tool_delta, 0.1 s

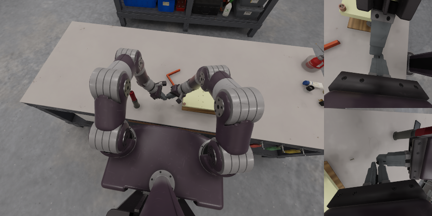R 48 814 439, -58 81 9, -80 -59 13, 9. L 19 829 434, 58 81 -10, -16 0 -99, 2. Base. Camera 940, 0 92 40, 100 0 0

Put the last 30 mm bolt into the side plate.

R500500500500500500491 L500500500500500500498 B500500500
